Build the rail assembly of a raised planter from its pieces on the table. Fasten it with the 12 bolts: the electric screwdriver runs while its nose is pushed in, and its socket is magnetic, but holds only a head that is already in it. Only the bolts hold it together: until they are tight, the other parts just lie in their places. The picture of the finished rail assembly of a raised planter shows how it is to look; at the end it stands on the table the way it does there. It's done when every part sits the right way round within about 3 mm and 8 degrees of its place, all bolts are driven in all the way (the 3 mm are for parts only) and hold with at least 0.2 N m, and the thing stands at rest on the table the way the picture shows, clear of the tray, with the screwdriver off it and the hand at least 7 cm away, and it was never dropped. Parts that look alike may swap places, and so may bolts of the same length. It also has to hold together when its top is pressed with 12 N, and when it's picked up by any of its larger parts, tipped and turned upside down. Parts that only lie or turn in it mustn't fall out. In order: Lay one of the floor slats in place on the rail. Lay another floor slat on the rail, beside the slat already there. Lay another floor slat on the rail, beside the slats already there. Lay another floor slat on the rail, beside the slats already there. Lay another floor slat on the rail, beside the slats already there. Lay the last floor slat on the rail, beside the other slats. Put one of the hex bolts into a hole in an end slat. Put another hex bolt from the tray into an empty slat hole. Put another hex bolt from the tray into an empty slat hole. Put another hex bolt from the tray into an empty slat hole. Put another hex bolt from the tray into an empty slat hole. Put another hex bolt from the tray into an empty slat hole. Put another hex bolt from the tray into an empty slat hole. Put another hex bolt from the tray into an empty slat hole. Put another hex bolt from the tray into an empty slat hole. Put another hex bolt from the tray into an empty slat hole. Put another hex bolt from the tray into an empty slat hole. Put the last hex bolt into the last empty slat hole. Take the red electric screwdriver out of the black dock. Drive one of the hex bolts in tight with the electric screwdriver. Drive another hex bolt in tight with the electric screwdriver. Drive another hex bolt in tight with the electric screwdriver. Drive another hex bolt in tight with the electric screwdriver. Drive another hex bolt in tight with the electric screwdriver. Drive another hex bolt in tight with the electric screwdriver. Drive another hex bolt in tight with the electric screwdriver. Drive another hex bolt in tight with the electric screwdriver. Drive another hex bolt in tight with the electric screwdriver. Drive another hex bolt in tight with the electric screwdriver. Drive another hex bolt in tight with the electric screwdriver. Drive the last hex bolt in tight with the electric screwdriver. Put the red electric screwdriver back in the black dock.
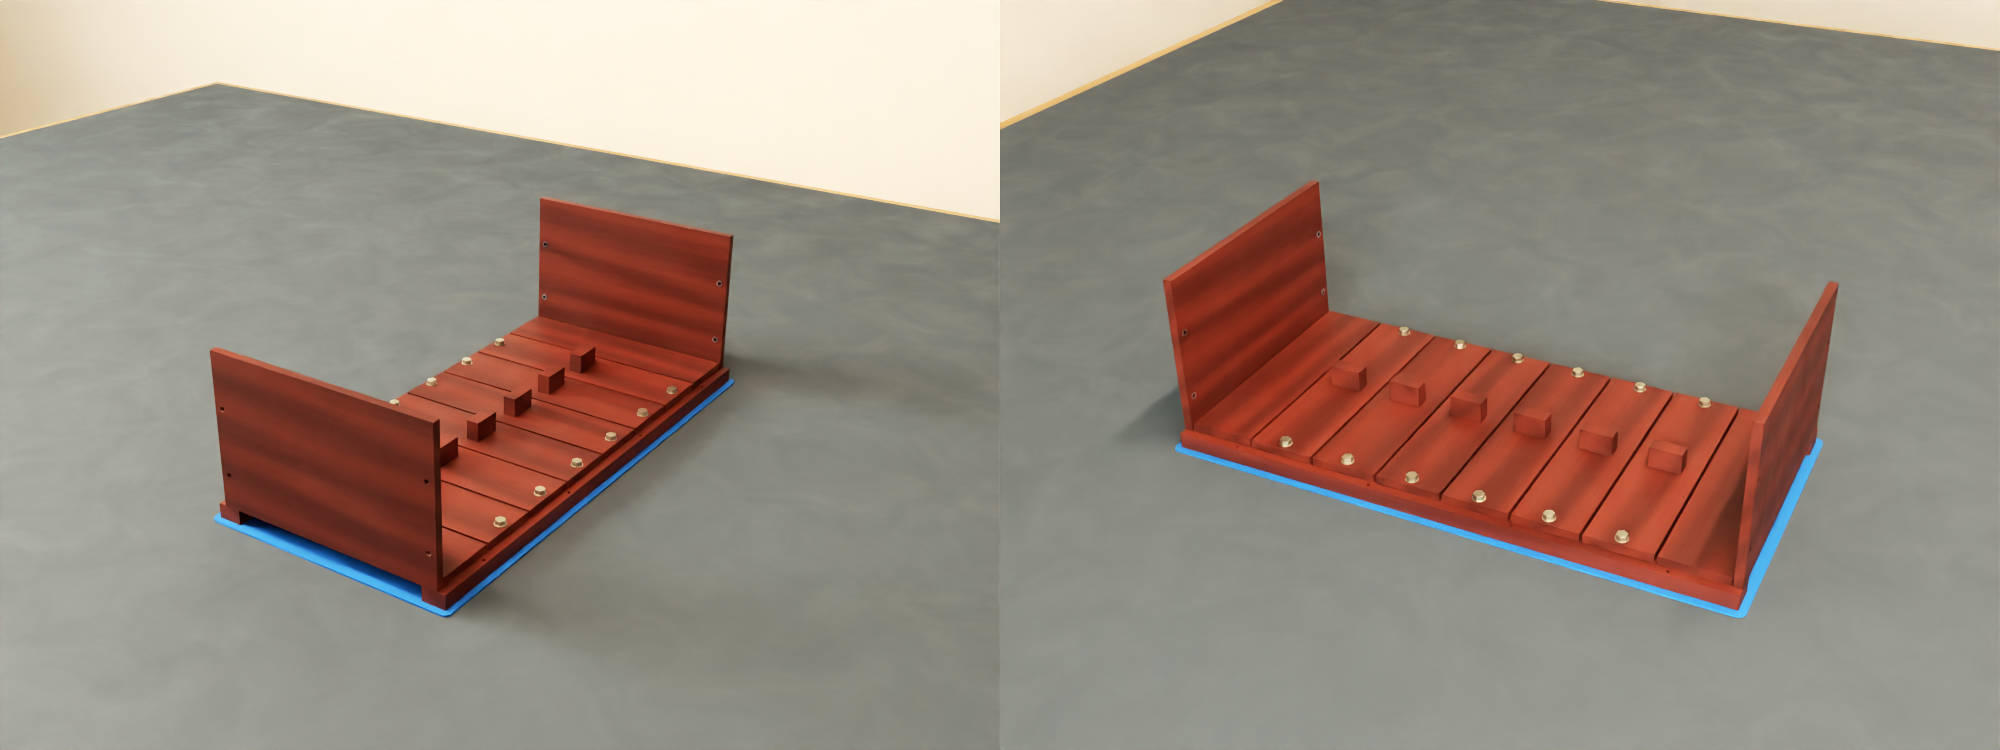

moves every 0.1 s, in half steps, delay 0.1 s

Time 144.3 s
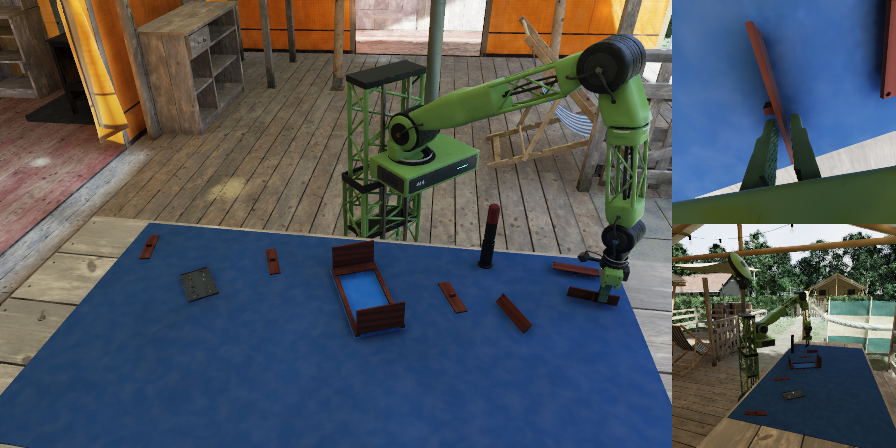C534 R693776547499600500536500593020e667604572

hold
R500490500
R500480500498498498500
R498470500500492498500
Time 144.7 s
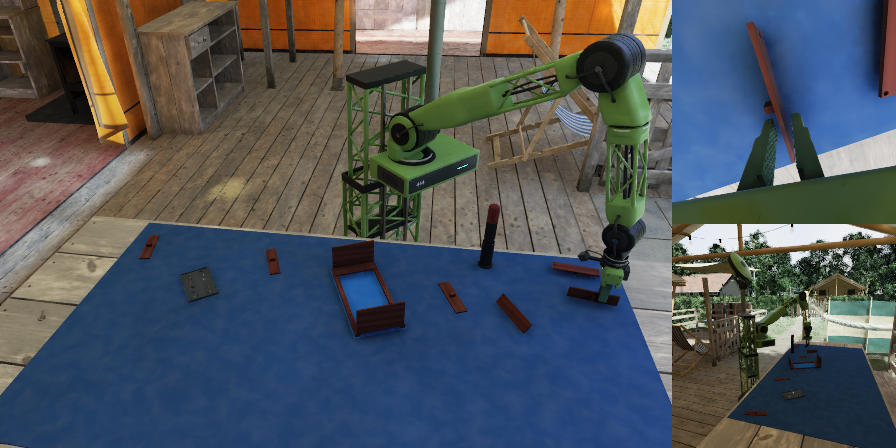C534 R693774547500600500535500594020e666602573

R496468501504482501505
R496476501510470501500
R494486499514460502500
R492492497518456500497
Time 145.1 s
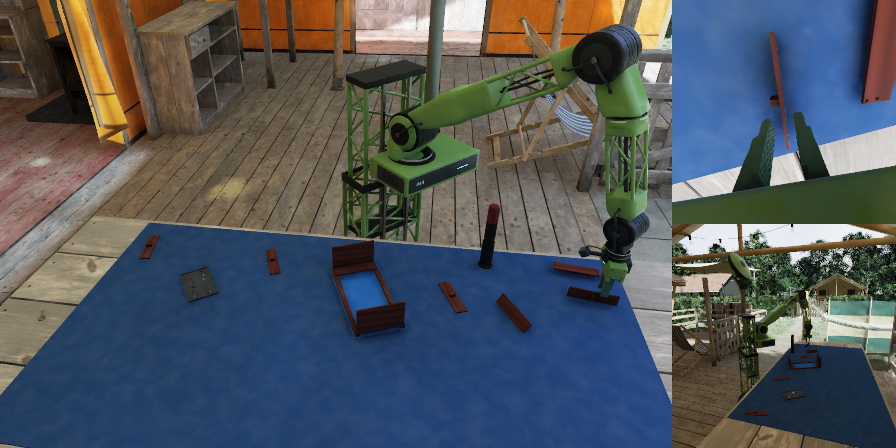C534 R692769547499600506515494599025e663599573

R492494499520454499500
R492498499521454495500
R492500499521454491500
R492498499524454485500
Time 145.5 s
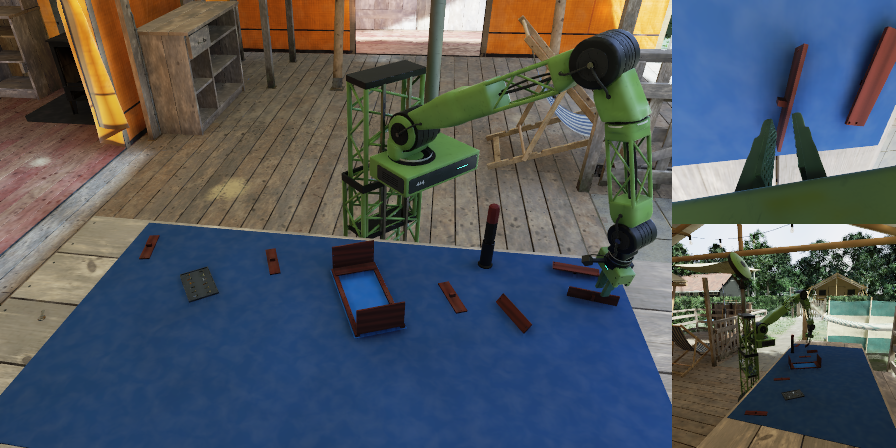C534 R690768547498598521480479596022e660601568

R492498501524454483500
R490498499523456479500
R492498499524458475500
R492500499522460471500
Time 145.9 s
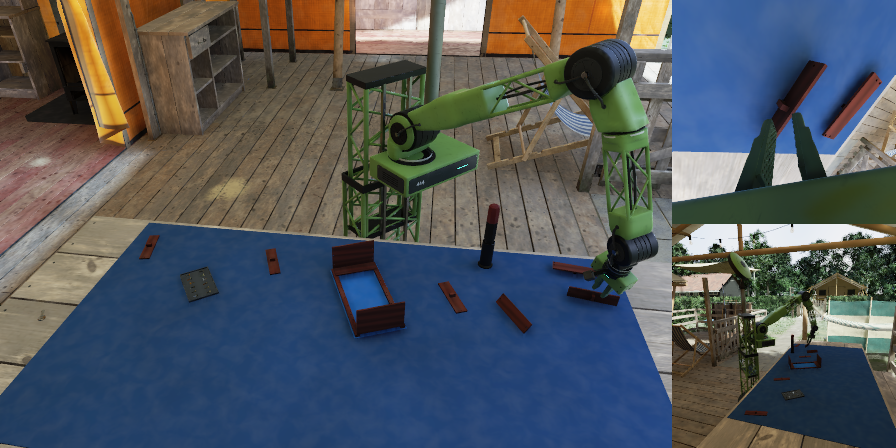C534 R688767546503593538446470579022e655605561

R494502499522462469500
R492502499521464466500
R492502497519466462500
R494504499517468462500
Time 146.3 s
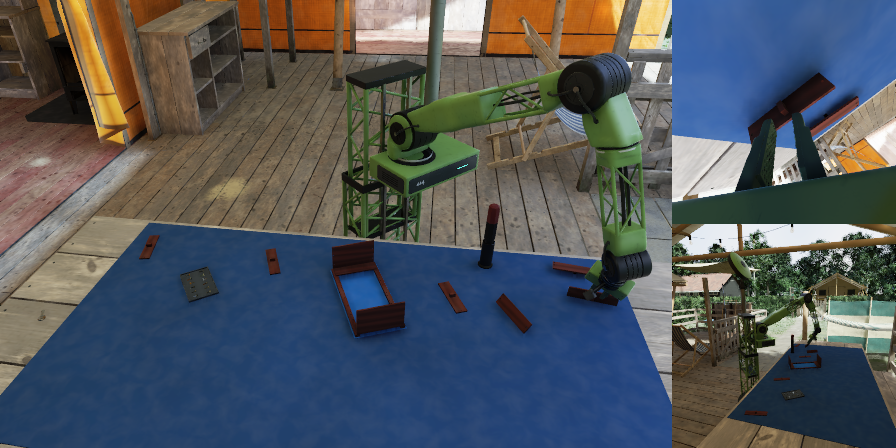C534 R686768546513584553420477555022e649612553

R496506501515472464500
R498506502511480467500
R498506500508484471500
R500506502507488479500
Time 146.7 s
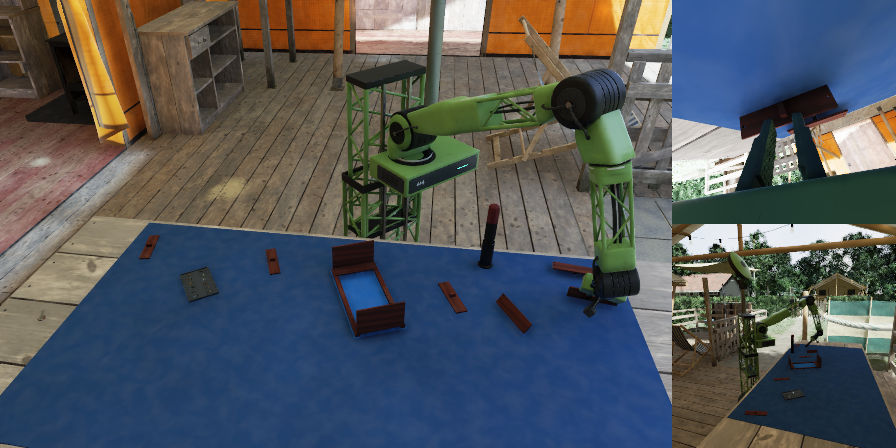C534 R685769546522574563408494539022e646618546

R498506502506494487500
R498504502503498492500
hold
hold
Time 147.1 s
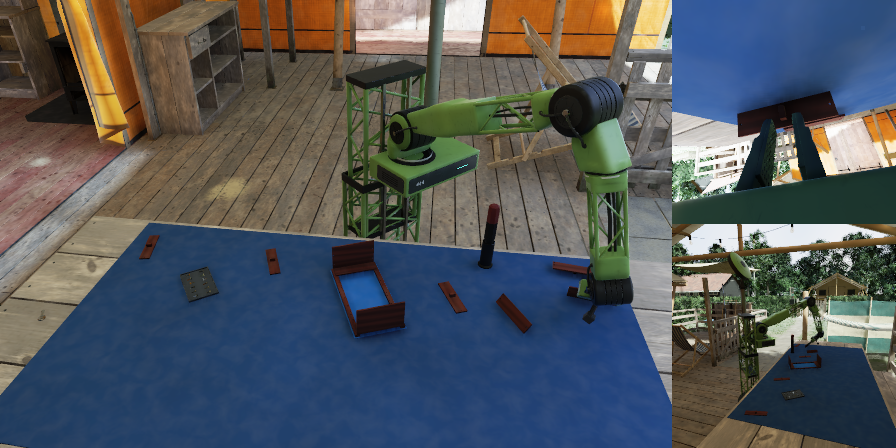C534 R685770546525571566407500536022e645621544

R500500500
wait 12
R500510500
R502526500
R504530503
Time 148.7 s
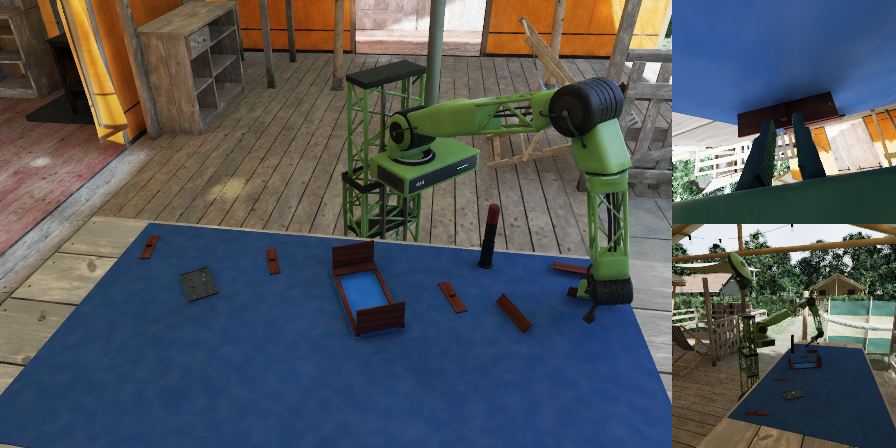C534 R685771546525571566407500536022e645623544

R505520509498500500500
R503510510
R503508508500500500478
hold
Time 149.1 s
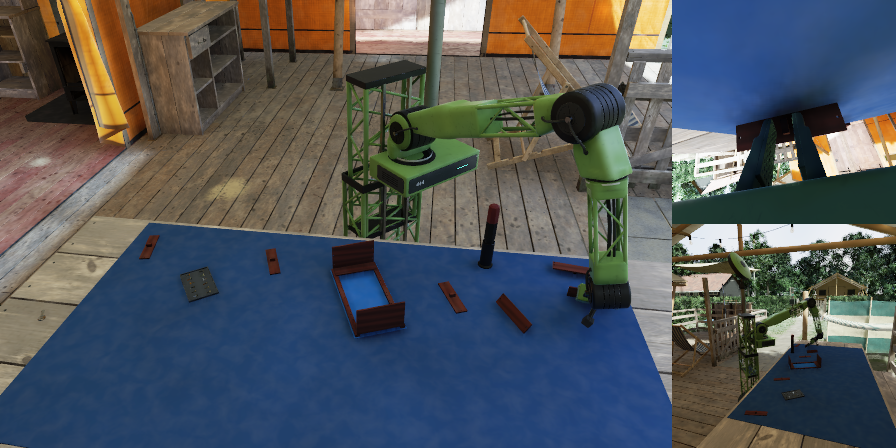C534 R686776548525572565407500536022e647625544

hold
R500500500
hold
hold
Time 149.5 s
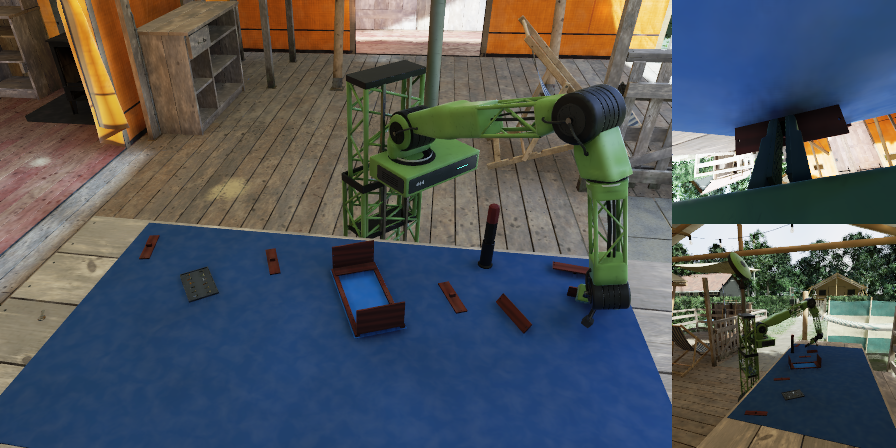C534 R686776548525571565407500536007e647625543

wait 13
R500492500
R500482500
R500466500
R502450500
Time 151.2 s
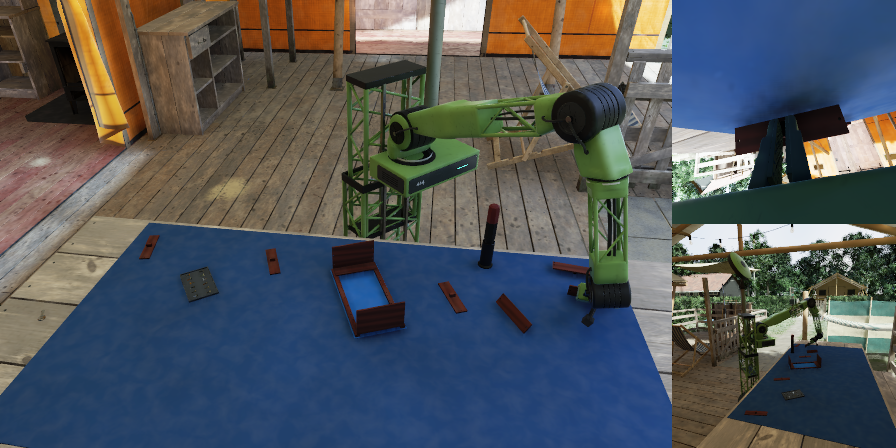C534 R686772548525571565407500536007e646622545

R502432500
R502422500
R500418500
R498420500
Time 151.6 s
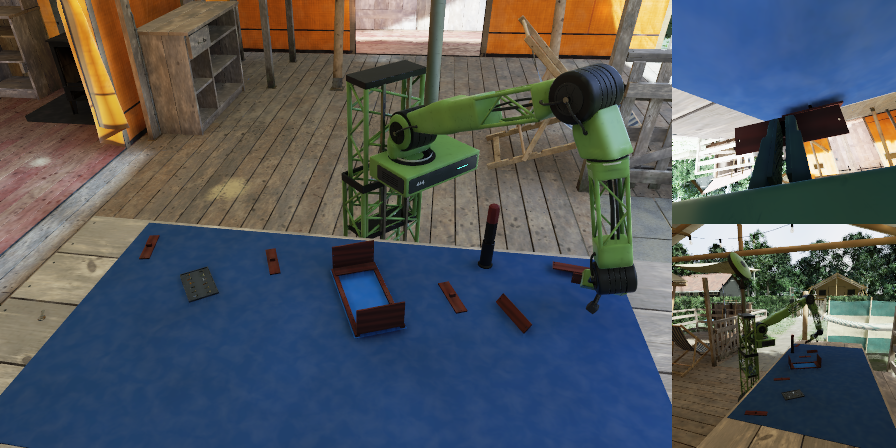C534 R687758548525572565407500536007e643609550

R498438500
R500458500
R502480500
hold
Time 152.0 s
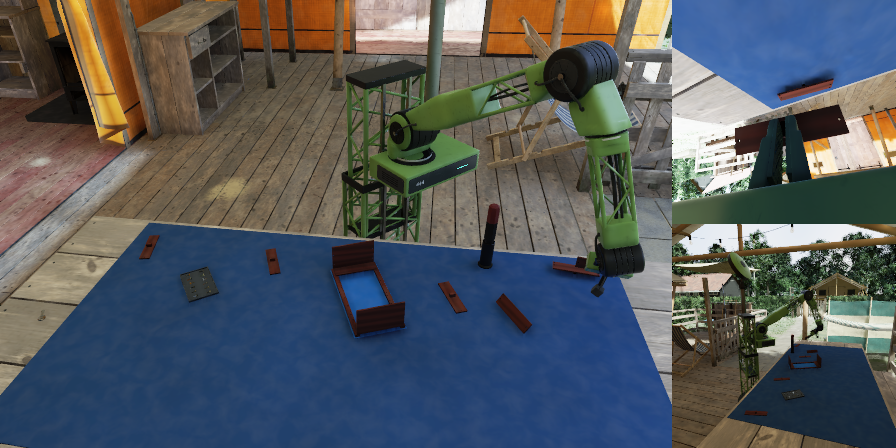C534 R686746548525571565407500536007e641601554

hold
hold
hold
hold
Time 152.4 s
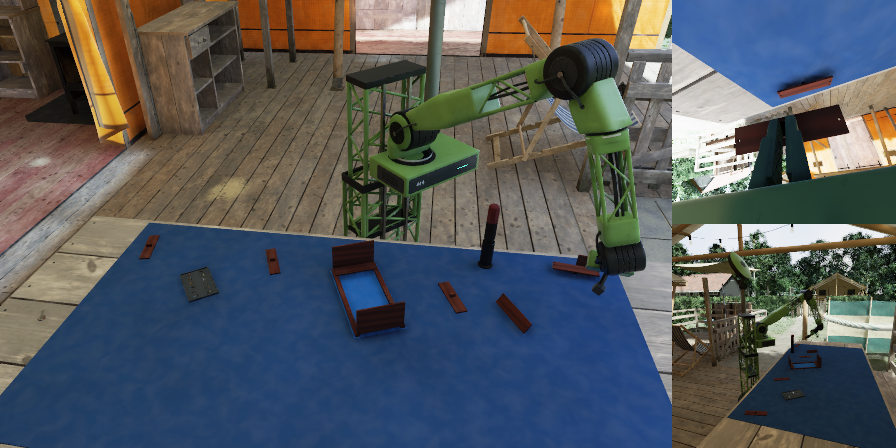C534 R687746548525571565407500536007e641601554

hold
B498498499
B493493498
B486486496
B480479493
B474473491
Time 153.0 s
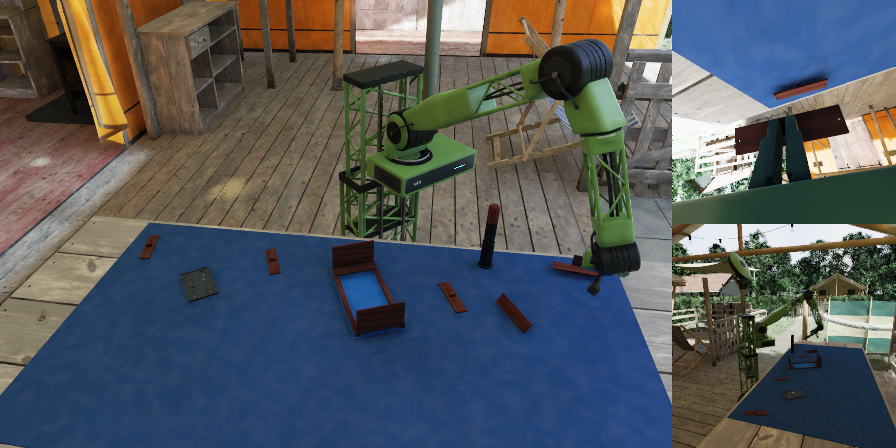C534 R677746548526571565407500537007e631601554

B468468489
B464462488
B461458487
B458454486
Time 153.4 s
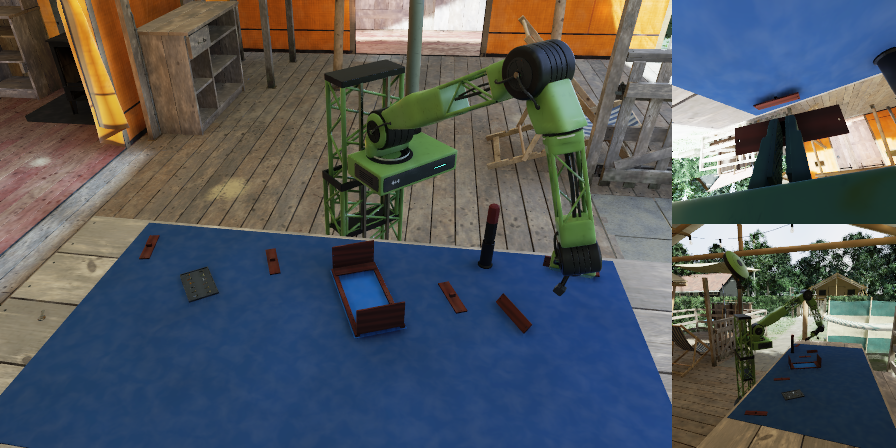C534 R654746546528571564408500540007e605601554

B456451485
B454449484
B455448483
B456447484
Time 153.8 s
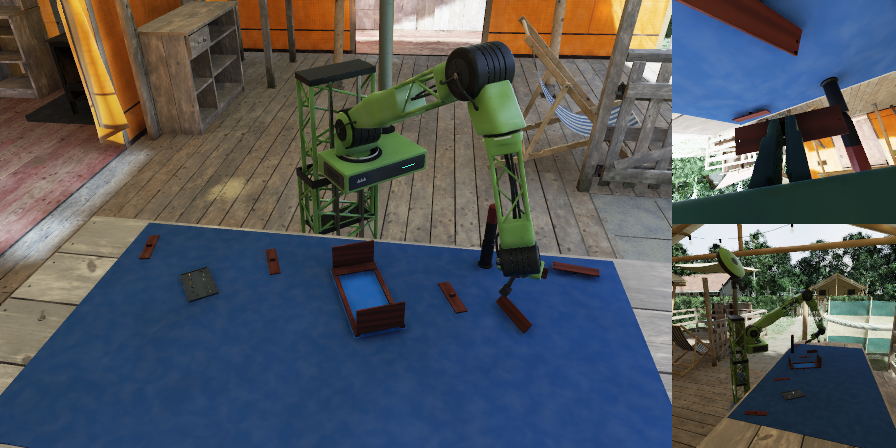C534 R619746546531571563410500545007e569601556

B458448484
B460450485
B463453486
B467456488
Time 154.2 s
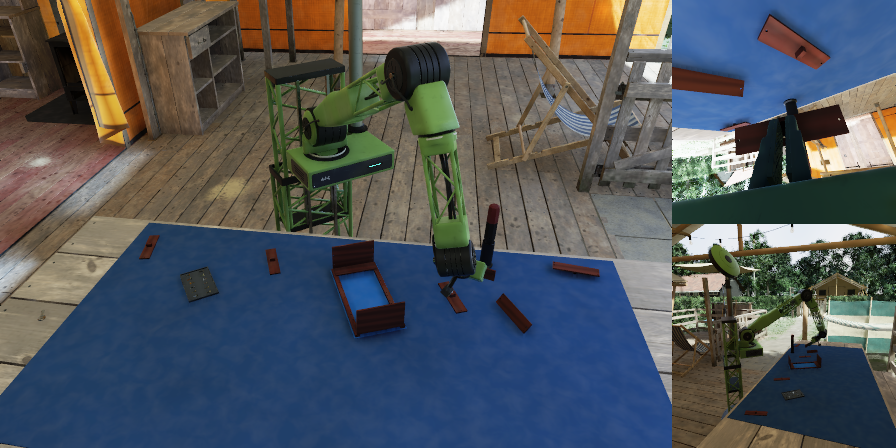C534 R579746545534571561413500549007e534601557

B471461489
B475466490
B481472492
B486480494
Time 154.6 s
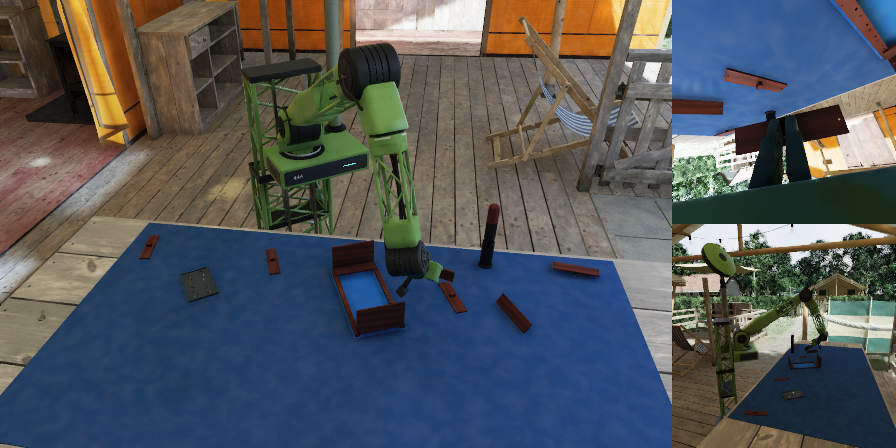C534 R555746544536571560414500552007e511601558

B491488496
B496494498
hold
hold
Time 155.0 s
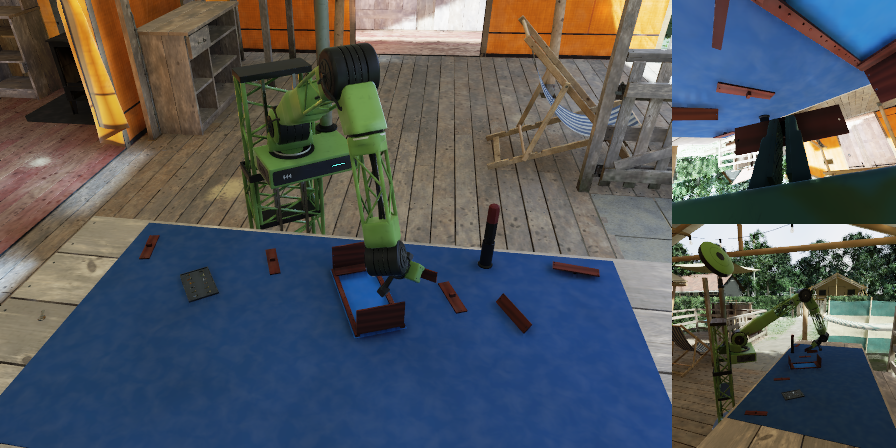C534 R550746544537571560415500552007e506601558

hold
hold
hold
hold
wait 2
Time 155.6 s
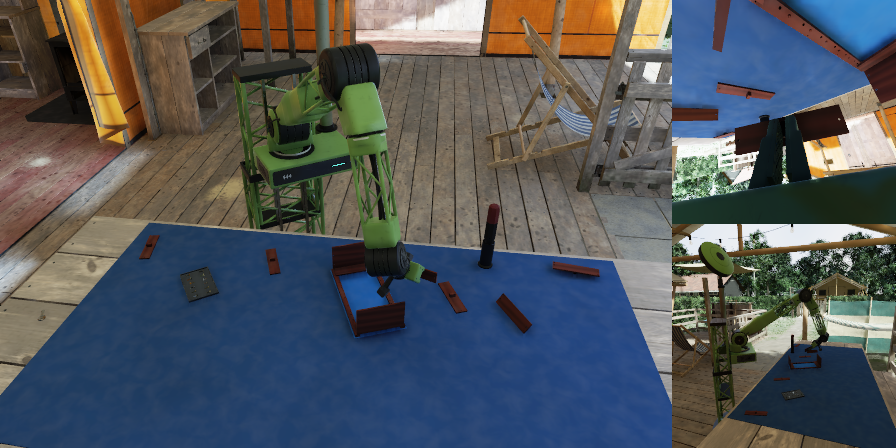C534 R550746544537571560415500552007e506601558

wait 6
R500498500
R498492502501504504500
R495486503503508510500
R491482507506514519500
R484482512509520525500
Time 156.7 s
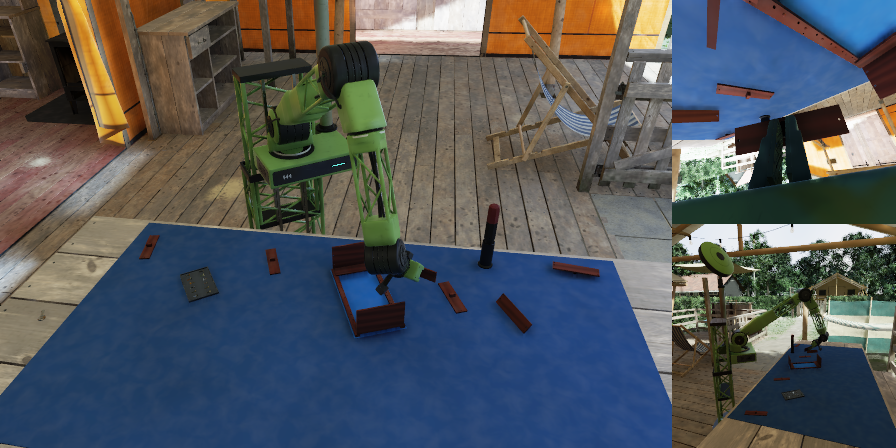C534 R549744545535572559417494556007e505598560

R477484519512526534500
R470490524515530540500
R470496526514534542500
R470498526514534542500
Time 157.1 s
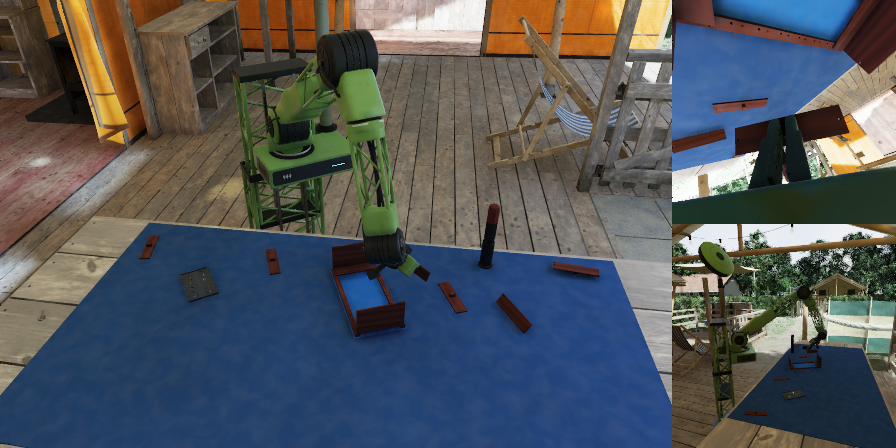C534 R544741549528575560436469570007e504593563

R470500528512532542500
R470506528512534542500
R468508528512534542500
R466506526510534542500
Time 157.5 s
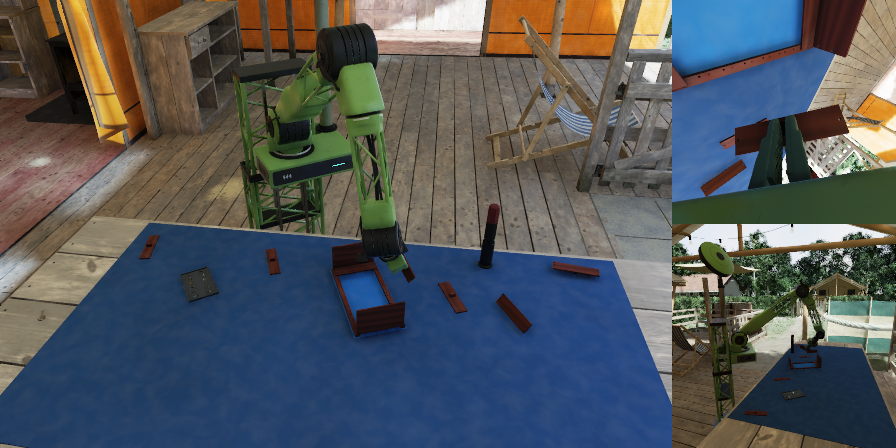C534 R538742555520577561470446578007e504591565

R468508528510534542500
R468510530508534543500
R470514528508534543500
R470514528508534543500
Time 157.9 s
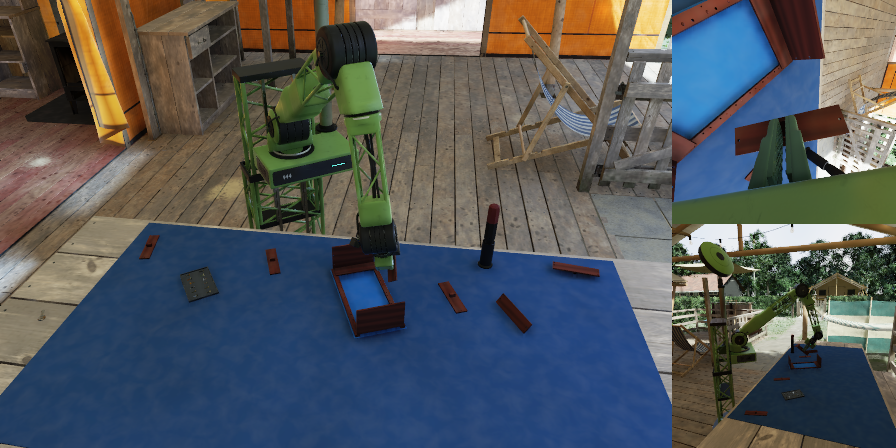C534 R531744561511578562510437577007e505590565

R470516526506534543500
R468518526504532543500
R468518526504532543500
R470518528504534545500
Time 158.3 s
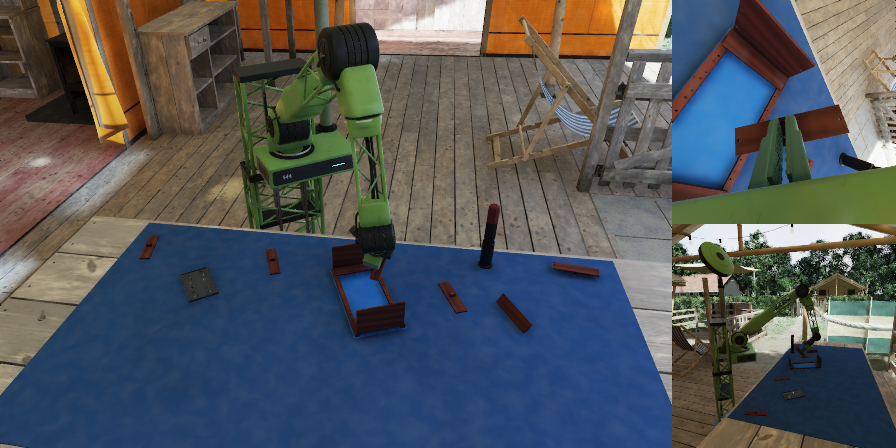C534 R524748568501577564553445565007e506592564

R468520530502534545500
R466524528502532545500
R466528526502532545500
R470532526500532544500
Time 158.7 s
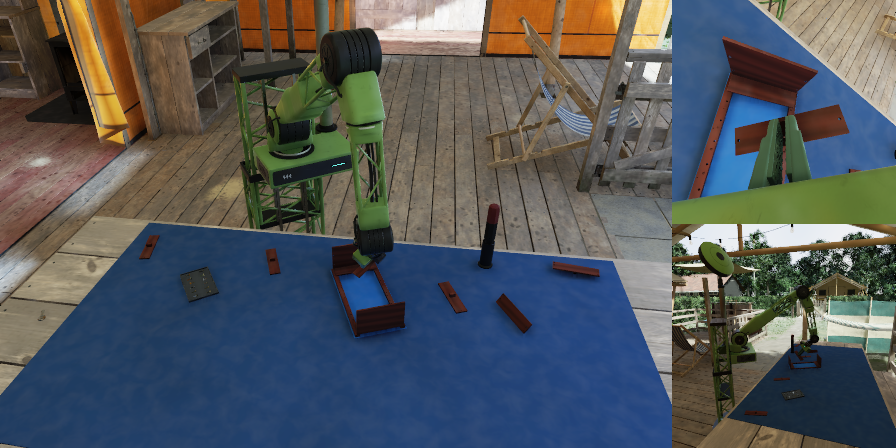C534 R517753573493575566579464549007e507596562

R473536523499528540500
R475540519499526536500
R479540517500520530500
R486538514501514524500
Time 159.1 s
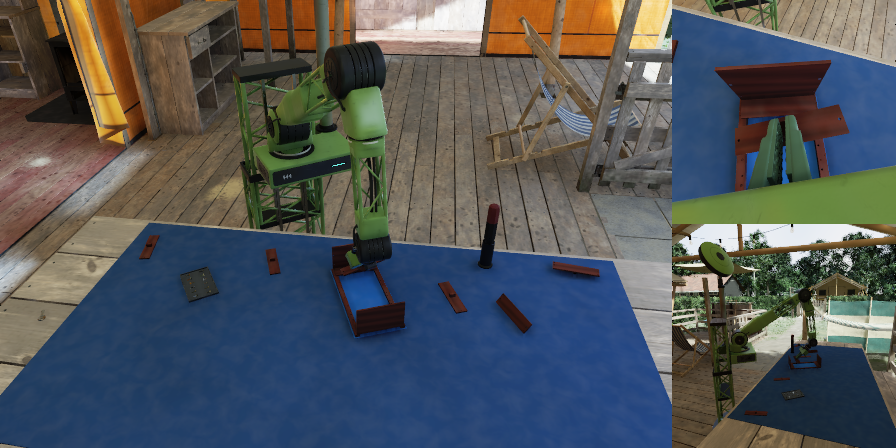C534 R511762578485571568595492529007e510604558

R495530507500510516500
R497520504499506510500
R500508502
hold
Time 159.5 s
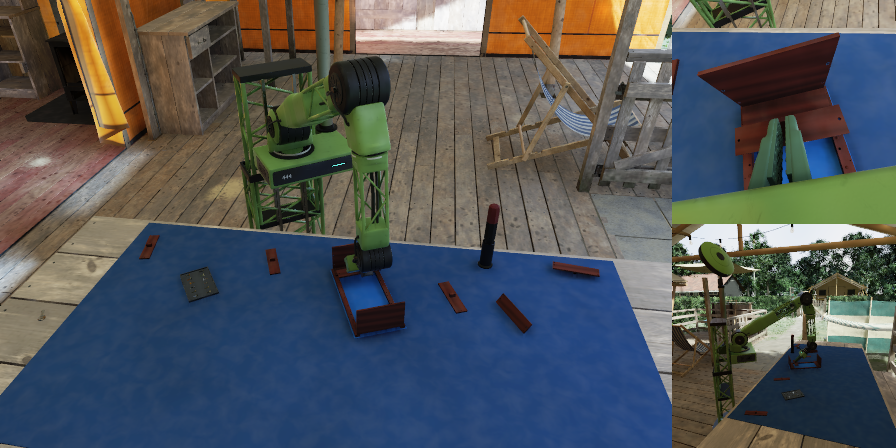C534 R510767579482570569597500524007e512609556

R500502500
hold
hold
hold
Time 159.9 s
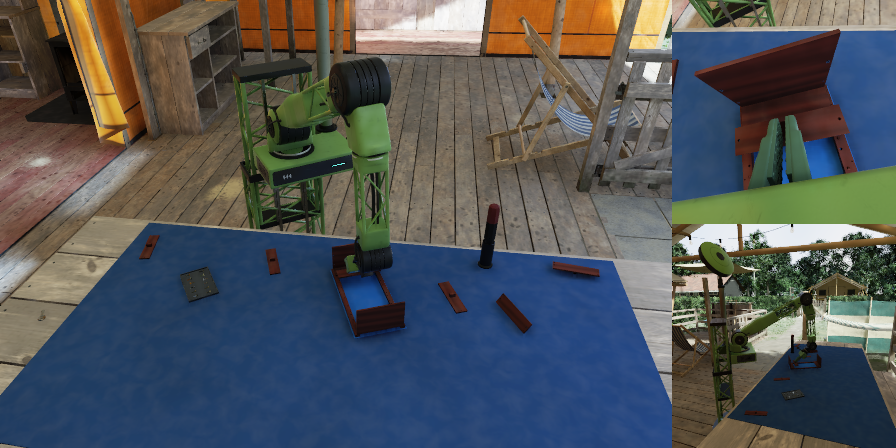C534 R511767579482570569597500524007e512609556

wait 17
R500502500
R498510502
R495520503
R495522503500502502500
R497520504
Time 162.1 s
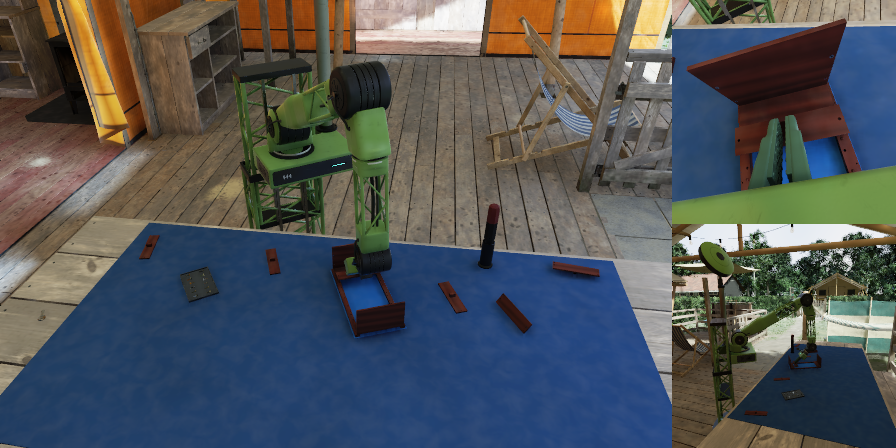C534 R510771580482570569597501524007e512612554

R500514502500500500500
R500510500
R500506500
R500504500
